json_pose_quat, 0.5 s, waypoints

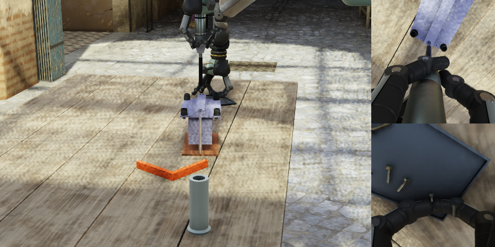R 515 -537 4, 2 -2 -100, 91 -42 3, 0, tips 0 -8 128, 23 93 137, 0 5 130, -23 90 139. L 504 -72 280, 1 2 -100, 87 50 2, 24, tips 0 14 144, 23 9 139, 0 -28 145, -23 -1 145. Camera 193 1647 568, 19 -94 -29, -98 -20 -1
{"right": {"position": [0.515, -0.537, 0.004], "rotation": [0.016, 0.843, 0.538, 0.004], "gripper": 0.000, "thumb": [0.000, -0.008, 0.128], "index": [0.023, 0.093, 0.137], "middle": [0.000, 0.005, 0.130], "ring": [-0.023, 0.090, 0.139]}, "left": {"position": [0.504, -0.072, 0.280], "rotation": [0.001, -0.500, -0.866, -0.012], "gripper": 0.024, "thumb": [0.000, 0.014, 0.144], "index": [0.023, 0.009, 0.139], "middle": [0.000, -0.028, 0.145], "ring": [-0.023, -0.001, 0.145]}}

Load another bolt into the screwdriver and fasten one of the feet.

{"right": {"rotation": [0.013, 0.843, 0.538, 0.003], "thumb": [0.000, -0.005, 0.126], "index": [0.023, 0.094, 0.136], "middle": [0.000, 0.002, 0.130], "ring": [-0.023, 0.088, 0.140]}, "left": {"position": [0.501, -0.070, 0.277], "gripper": 0.009, "thumb": [0.000, -0.012, 0.129], "index": [0.023, 0.010, 0.139], "middle": [0.000, 0.003, 0.133], "ring": [-0.023, 0.000, 0.146]}}
